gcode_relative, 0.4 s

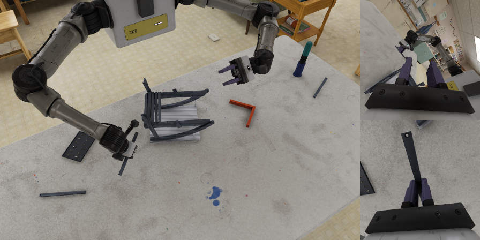R 493 -304 125, -22 23 -95, 76 65 -1, 11. L 536 108 370, 0 -100 0, -71 1 71, 36. Base. Camera 1137 -409 1064, -56 30 -77, 49 87 -2

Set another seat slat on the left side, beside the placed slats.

T1 G91 G1 X-0.3 Y76.2 Z54.0 A11.4 B17.3 C-14.4 S0.4
T2 G91 G1 X-0.5 Y-31.7 Z7.2
